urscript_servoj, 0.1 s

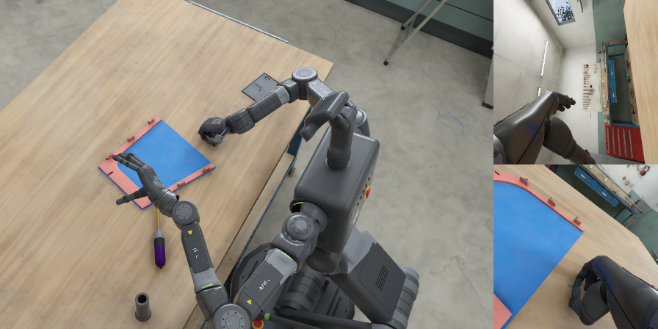R joints 73 42 -81 114 31 -82 85, 519 -146 -6, 4 5 -100, 98 -18 3, 0, tips 18 42 105, 20 52 106, 6 45 66, -10 42 58, -21 41 53. L joints 92 84 -71 127 19 -34 19, 558 335 327, 88 33 -33, -46 75 -48, 96, tips 15 12 123, 21 -106 124, 4 -107 125, -13 -107 121, -27 -101 104. Torso joints 188. Base. Camera 1 1030 1631, 17 -57 -80, -89 -44 12
servoj([1.2746, 0.7416, -1.4085, 1.9982, 0.5374, -1.4283, 1.4793]) # right
rq_move(255) # right
set_thumb([0.018, 0.042, 0.105]) # right
set_index([0.020, 0.052, 0.106]) # right
set_middle([0.006, 0.045, 0.066]) # right
set_ring([-0.010, 0.042, 0.058]) # right
set_little([-0.021, 0.041, 0.053]) # right
servoj([1.6138, 1.4623, -1.2478, 2.2153, 0.3399, -0.5903, 0.3378]) # left
rq_move(0) # left
set_thumb([0.015, 0.012, 0.123]) # left
set_index([0.021, -0.106, 0.124]) # left
set_middle([0.004, -0.107, 0.125]) # left
set_ring([-0.013, -0.107, 0.121]) # left
set_little([-0.027, -0.101, 0.104]) # left
set_torso([0.188])
set_base([0.000, 0.000, 0.0000])

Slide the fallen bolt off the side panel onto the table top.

servoj([1.2723, 0.7462, -1.4105, 1.9978, 0.5367, -1.4216, 1.4745]) # right
set_index([0.020, 0.051, 0.106]) # right
set_ring([-0.013, -0.106, 0.121]) # left
set_little([-0.029, -0.105, 0.102]) # left
